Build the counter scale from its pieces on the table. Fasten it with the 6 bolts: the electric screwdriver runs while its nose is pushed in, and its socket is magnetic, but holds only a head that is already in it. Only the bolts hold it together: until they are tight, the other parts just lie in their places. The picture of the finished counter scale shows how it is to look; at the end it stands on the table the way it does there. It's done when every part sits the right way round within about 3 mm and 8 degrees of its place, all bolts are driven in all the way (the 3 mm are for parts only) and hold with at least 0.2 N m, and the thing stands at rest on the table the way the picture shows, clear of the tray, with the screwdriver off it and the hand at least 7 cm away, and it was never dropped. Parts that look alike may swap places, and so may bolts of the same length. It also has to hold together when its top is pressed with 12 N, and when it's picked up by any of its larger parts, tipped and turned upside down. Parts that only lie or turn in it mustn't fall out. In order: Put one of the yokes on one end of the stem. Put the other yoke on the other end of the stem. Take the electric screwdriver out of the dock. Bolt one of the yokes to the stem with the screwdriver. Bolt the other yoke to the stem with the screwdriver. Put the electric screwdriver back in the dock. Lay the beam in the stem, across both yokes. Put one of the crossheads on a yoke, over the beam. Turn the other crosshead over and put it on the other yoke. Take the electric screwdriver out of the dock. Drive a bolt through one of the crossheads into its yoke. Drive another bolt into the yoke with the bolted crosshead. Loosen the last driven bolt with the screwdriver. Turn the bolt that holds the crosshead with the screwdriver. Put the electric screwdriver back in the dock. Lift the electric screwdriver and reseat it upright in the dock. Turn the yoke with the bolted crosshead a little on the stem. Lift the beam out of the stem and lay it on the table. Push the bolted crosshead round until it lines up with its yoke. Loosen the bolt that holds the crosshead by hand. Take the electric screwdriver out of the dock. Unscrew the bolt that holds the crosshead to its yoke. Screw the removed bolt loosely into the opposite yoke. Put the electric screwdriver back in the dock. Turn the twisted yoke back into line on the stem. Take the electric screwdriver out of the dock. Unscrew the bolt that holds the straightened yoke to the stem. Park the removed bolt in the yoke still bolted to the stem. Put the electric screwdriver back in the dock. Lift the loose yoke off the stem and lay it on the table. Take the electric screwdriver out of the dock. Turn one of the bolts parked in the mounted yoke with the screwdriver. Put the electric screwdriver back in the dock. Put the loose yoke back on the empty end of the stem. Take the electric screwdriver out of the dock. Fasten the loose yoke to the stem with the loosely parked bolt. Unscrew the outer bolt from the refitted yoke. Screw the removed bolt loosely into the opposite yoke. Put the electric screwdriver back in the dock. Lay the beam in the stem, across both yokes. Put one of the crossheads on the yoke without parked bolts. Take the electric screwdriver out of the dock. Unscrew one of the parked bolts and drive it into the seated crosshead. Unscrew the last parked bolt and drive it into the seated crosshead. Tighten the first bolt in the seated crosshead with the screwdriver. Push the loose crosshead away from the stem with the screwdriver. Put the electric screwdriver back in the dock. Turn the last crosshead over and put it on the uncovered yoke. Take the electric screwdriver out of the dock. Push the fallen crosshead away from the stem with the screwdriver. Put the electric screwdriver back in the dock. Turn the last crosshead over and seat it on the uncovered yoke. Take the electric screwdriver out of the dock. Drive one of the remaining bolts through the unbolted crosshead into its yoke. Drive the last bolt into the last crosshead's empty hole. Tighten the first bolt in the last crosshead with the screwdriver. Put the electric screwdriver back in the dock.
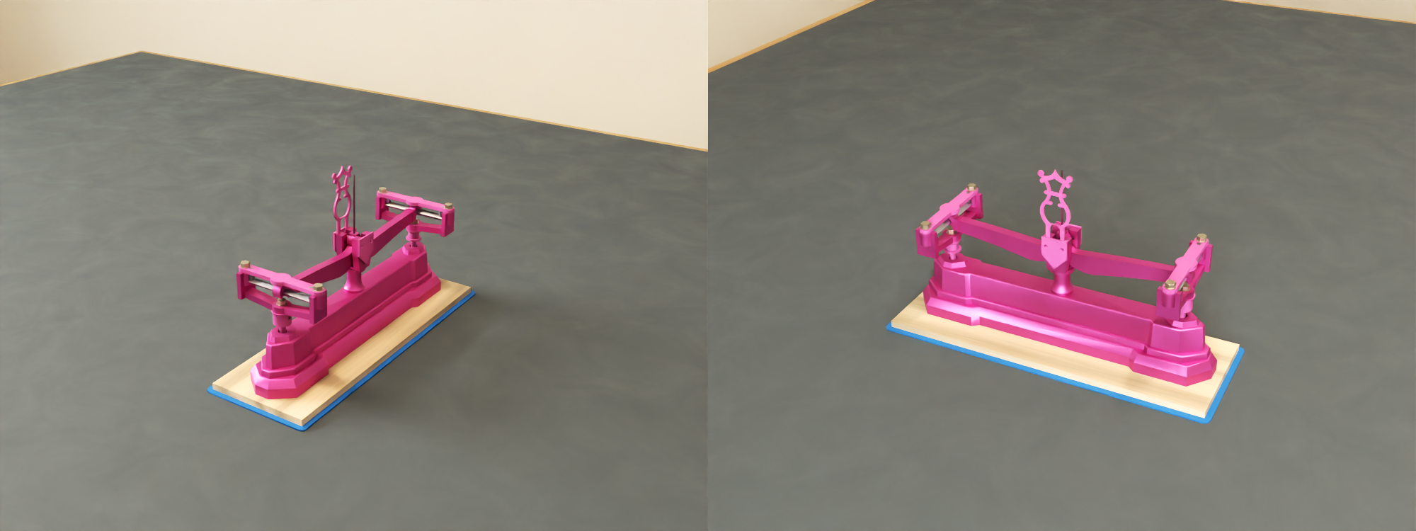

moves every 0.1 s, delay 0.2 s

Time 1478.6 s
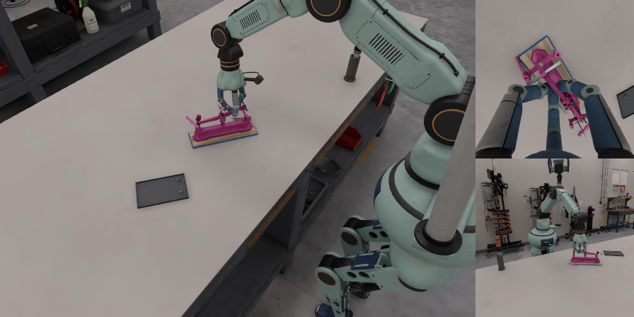C546 R493692482505598482430490429000t500491642i510506644m496500640e551585452

R501500501498501502500
R501499501498501503500
R500499501498500503500
R500499501498500503500
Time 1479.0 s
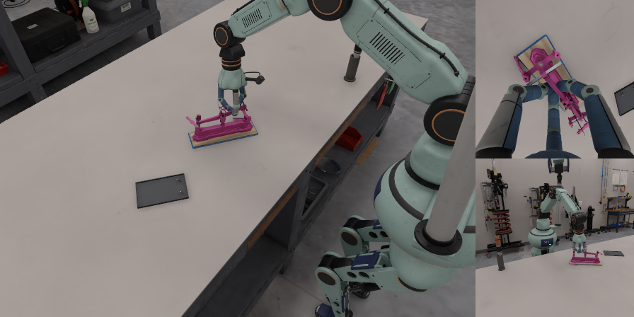C546 R493692482503598479430487430000t500491642i510506644m496500640e552584452

R501499501498500503500
R501499501498500503500
R500499501498500503500
R500499501498501502500
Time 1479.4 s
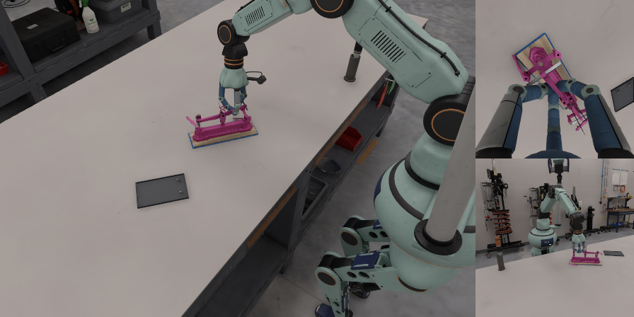C546 R493691482498597476431482430000t500491642i510506644m496500640e553583453

R500499500499501502500
R500500500
hold
hold
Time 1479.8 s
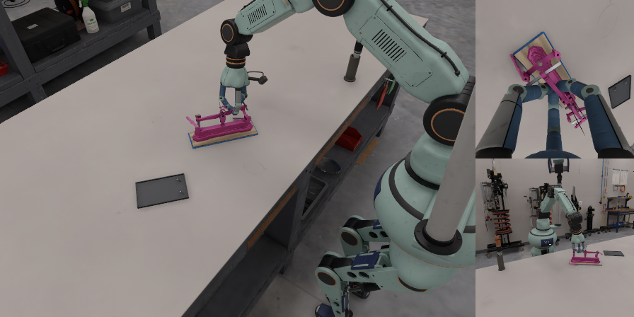C546 R493691482495597475431478431000t500491642i510506644m496500640e554583454

hold
hold
hold
hold
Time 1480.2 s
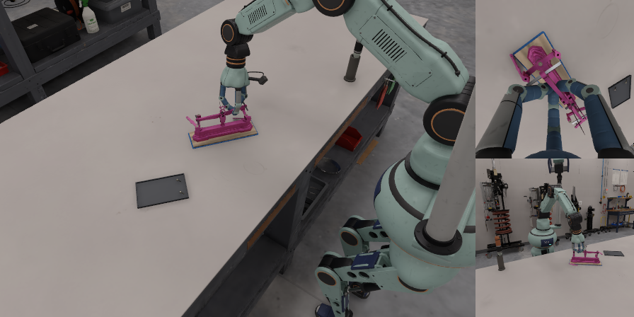C546 R493691482495597475431478431000t500491642i510506644m496500640e554583454

hold
hold
hold
hold
